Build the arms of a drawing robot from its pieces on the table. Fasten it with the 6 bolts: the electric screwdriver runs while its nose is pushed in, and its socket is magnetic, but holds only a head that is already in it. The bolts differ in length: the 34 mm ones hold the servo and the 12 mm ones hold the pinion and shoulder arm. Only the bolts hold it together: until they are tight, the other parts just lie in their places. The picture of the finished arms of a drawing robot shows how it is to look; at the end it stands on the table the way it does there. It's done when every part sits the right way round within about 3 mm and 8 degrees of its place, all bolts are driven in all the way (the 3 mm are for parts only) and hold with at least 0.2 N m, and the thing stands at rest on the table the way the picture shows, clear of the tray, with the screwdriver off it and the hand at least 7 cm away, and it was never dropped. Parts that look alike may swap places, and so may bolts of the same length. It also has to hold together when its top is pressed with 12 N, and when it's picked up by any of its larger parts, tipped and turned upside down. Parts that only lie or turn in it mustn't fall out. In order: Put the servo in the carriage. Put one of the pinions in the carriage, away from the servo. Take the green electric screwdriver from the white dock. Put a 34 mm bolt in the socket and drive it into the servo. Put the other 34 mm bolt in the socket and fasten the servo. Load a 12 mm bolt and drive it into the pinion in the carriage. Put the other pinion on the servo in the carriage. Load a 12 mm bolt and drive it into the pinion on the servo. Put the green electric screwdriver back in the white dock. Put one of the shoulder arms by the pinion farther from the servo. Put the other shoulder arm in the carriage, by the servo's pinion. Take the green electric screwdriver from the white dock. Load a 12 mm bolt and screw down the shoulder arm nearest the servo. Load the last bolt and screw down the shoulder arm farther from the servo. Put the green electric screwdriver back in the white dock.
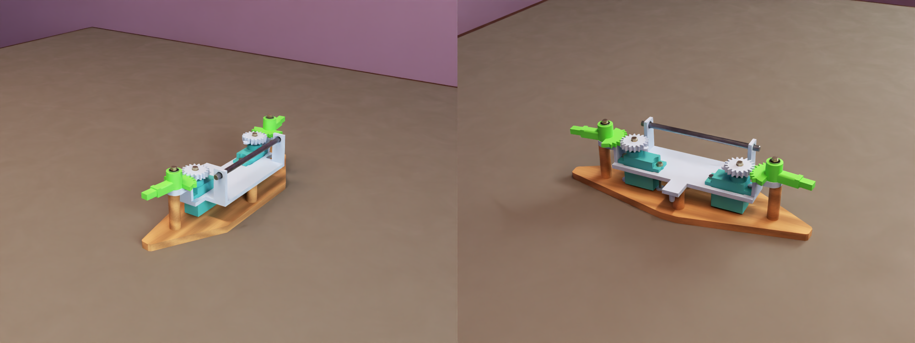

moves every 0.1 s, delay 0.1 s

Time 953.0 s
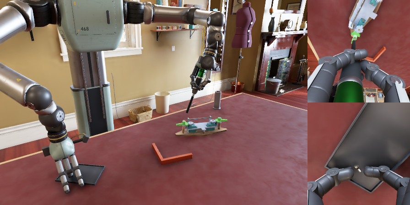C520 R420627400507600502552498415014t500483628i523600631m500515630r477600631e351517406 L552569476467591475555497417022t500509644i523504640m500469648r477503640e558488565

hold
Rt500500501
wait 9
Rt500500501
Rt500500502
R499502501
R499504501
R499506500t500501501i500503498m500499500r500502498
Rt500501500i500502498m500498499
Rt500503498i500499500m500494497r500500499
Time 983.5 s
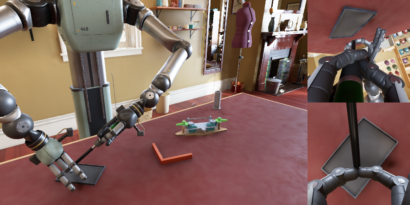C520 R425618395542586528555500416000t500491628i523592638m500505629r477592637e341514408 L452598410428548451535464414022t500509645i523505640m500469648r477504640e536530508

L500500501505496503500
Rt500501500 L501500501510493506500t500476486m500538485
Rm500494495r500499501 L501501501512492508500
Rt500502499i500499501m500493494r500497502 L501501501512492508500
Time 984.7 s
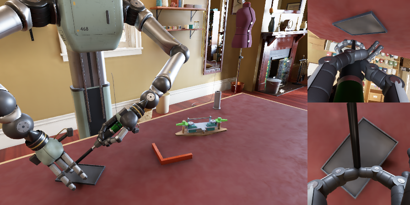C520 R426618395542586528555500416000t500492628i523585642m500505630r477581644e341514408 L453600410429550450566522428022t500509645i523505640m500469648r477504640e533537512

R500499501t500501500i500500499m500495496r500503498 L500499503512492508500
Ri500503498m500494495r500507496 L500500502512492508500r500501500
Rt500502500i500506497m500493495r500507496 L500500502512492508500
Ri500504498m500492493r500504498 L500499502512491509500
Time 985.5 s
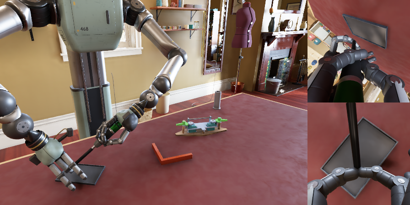C520 R426618395542586528555500416000t500491628i523586640m500505630r477587641e341514408 L453600411430552451571557459022t500509645i523505640m500469648r477504640e530541515

Rt500504498i500497502m500489491r500497502 L499500502505496504500
Rt500505498i500496502r500497502 L499499500499500500500
Ri500496502m500488490r500496502 L499499500
Ri500496502r500496502
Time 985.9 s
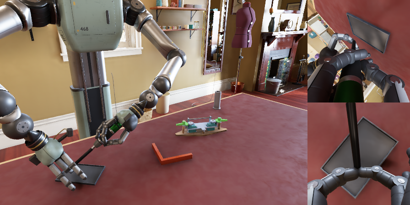C520 R425618395542586528555500416000t500492628i523583642m500505630r477583643e341514408 L453601411430552451570563466022t500509645i523505640m500469648r477504640e529541515

Ri500496502r500496502
hold
Rr500498501
Ri500498501 L500498501
L501497502
Rr500499500 L502497502
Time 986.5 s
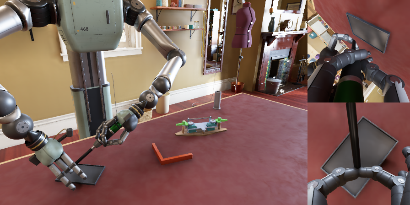C520 R425618395542586528555500416000t500492628i523578645m500505630r477579645e341514408 L453601412430552451570563466022t500509645i523505640m500469648r477504640e530541515

L502498502
L502498502
hold
L501498502
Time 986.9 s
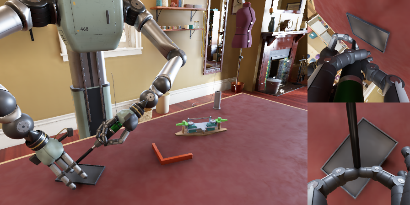C520 R426618395542586528555500416000t500492628i523578645m500505630r477578645e341514408 L453601412430552450570562466022t500509645i523505640m500469648r477503640e530541515

Lr500499500
hold
Rt500503498m500491493
Rt500501499m500497498
Rt500499500m500501500 Lr500501499
hold
Rt500499500m500501500
Rt500498500m500502500 Lr500500501
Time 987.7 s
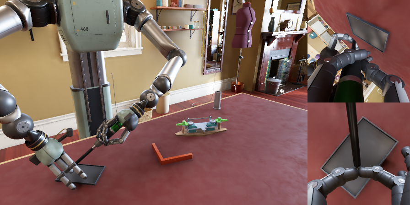C520 R425618395542586528555500416000t500491628i523578645m500506630r477578645e341514408 L454601412430552451570563466022t500509645i523505640m500469648r477504640e530541516

Rt500496500m500504500
hold
Ri500512494m500504500r500512494
Ri500514492m500503501r500514492
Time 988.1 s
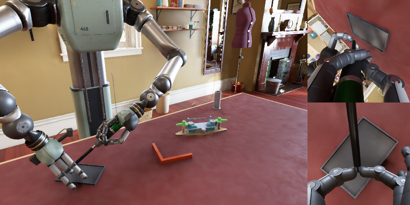C520 R426618395542586528555500416005t500487628i523581644m500510630r477580644e341514408 L454600412430552450570563466022t500509645i523505640m500469648r477504641e530541516

Rt500499501i500517489m500503501r500517490
Rt500496501i500512491m500505501r500514490
Ri500511492r500511492
hold
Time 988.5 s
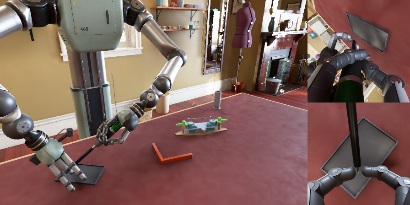C520 R426618395542586528555500416012t500485629i523598632m500514631r477599632e341514408 L453601412430552450570563466022t500509645i523505640m500469648r477504641e530541516

Ri500504497r500503497
Rr500501499
hold
R499497501
R498494500
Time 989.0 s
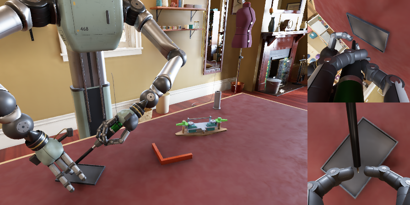C520 R426618395542586528555500416015t500483629i523602629m500516631r477603629e341514408 L453601412430552450570563466022t500509645i523505640m500469648r477504641e530541516

R496490498
R495489498
R496491499
R497493499
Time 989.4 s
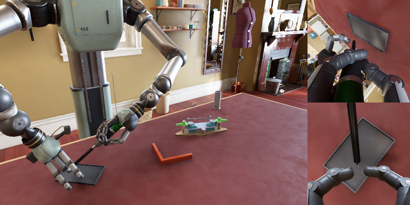C520 R424614394542586528555500416015t500483629i523603629m500516631r477603629e339512408 L453601412430552450570563466022t500509645i523505640m500469648r477504641e530541516

hold
hold
hold
hold
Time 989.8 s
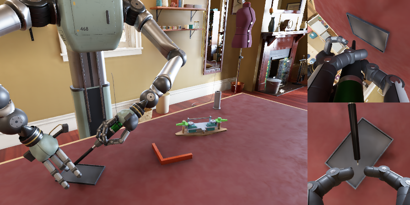C520 R423613394542586528555500416015t500483629i523603629m500516631r477603629e338512408 L453601412430552450570563466022t500509645i523505640m500469648r477504641e530541516

hold
hold
hold
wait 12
L502498502
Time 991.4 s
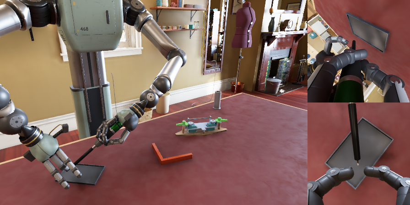C520 R423613394542586528555500416015t500483629i523603629m500516631r477603629e338512408 L453601412430552450570563466022t500509645i523505640m500469648r477504641e530541516

L506496504500501499500e506493498
L512494507500502497500
L521492512500502494500
L528490517500503492500
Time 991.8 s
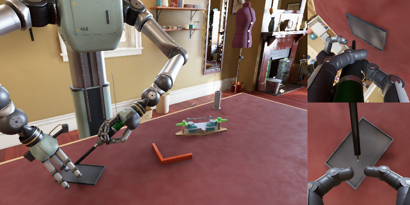C520 R423613394542586528555500416015t500483629i523603629m500516631r477603629e338512408 L457599414431554452572560465022t500509645i523505640m500469648r477504641e534537517

L537487519500504490500
L541486521500505488500
L543486521500505488500
L544486522501506489500
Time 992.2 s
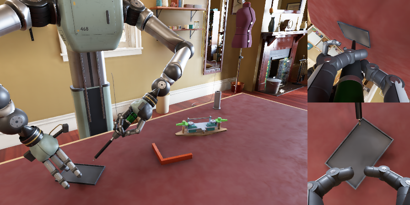C520 R423613394542586528555500416015t500483629i523603629m500516631r477603629e338512408 L473594421438564455578548460022t500509645i523505640m500469648r477504641e544528523

L543486522501506489500
L542486522501506489500
L541487522501506489500
L540488522501506489500
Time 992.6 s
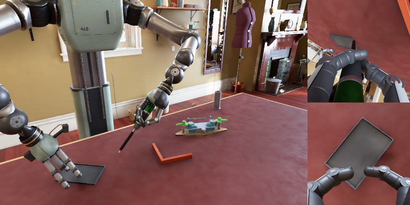C520 R423613394542586528555500416015t500483629i523603629m500516631r477603629e338512408 L492589430446574461581535454022t500509645i523505640m500469648r477504641e552517530

L540488522502506489500
L540488522502506489500
L540487522502507489500e509476509
L541487522502507490500
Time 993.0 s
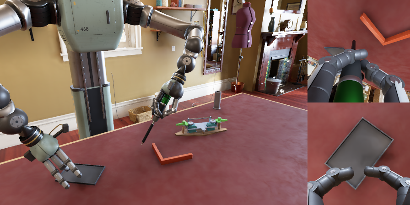C520 R423613394542586528555500416015t500483629i523603629m500516631r477603629e338512408 L513584441457584468581521446022t500509645i523505640m500469648r477504641e556507536

L540486521503507490500
L540487521503507490500
L540486521503507490500
L542486522503507490500
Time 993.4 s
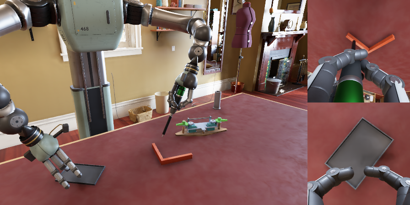C520 R423613394542586528555500416015t500483629i523603629m500516631r477603629e338512408 L531579449467591475577511438022t500509645i523505640m500469648r477504641e558500540

L541486521503507490500
L541487520504508490500e503479501
L540487519504508490500e503471498
L540486519504507490500e503469499
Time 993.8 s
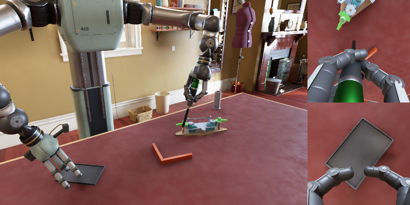C520 R423613394542586528555500416015t500483629i523603629m500516631r477603629e338511408 L547575457477596482572504430022t500509645i523505640m500469648r477504641e560490542

Re503500498 L539487521504508491500e502470499
L539487522505508491500e500472498
L540485520505508491500e499473496
Re503500499 L538488520505507491500e499479495
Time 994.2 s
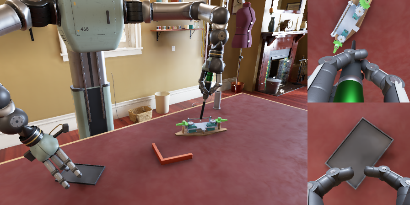C520 R423613394542586528555500416015t500483629i523602629m500516631r477603629e338512408 L565569465489599490563499422022t500509645i523505640m500469648r477504641e560478543

L534491517504506492500
L528497515504506494500
L519503511503504496500
L511504506501502497500
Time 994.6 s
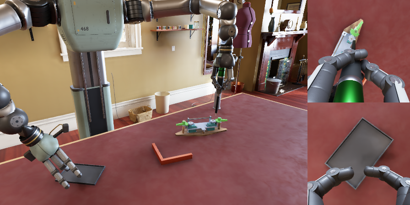C520 R423613394542586528555500416015t500483629i523602629m500516631r477603629e338511408 L580567472498600496555498417022t500509645i523505640m500469648r477504641e560475542

L504505504
L500503502
L499501501
hold
